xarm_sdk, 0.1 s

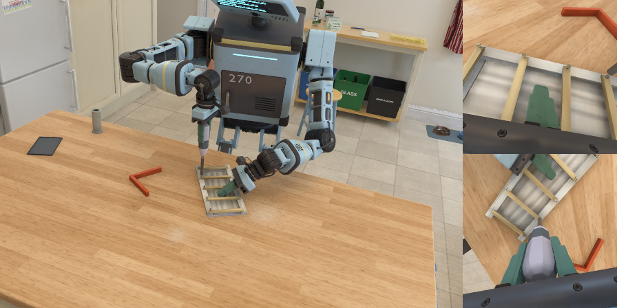R 444 -132 955, 0 0 -100, 96 -28 0, 33. L 522 -45 779, 27 -74 -61, -94 -34 0, 0. Base. Camera 1815 101 1665, -87 -8 -48, -14 99 8
right.set_servo_cartesian([443.5, -131.8, 954.5, -179.9, 0.2, 73.5])
right.set_gripper_position(256)
left.set_servo_cartesian([521.9, -44.9, 779.5, -179.8, -52.4, -70.2])
left.set_gripper_position(0)
base.move(0.0, 0.0, 0.0)

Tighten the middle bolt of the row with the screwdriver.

right.set_servo_cartesian([467.6, -123.4, 963.5, -180.1, 0.1, 73.5])
right.set_gripper_position(3)
left.set_servo_cartesian([520.9, -43.8, 774.6, -180.1, -51.7, -70.0])
base.move(-0.1, -0.1, 0.0)
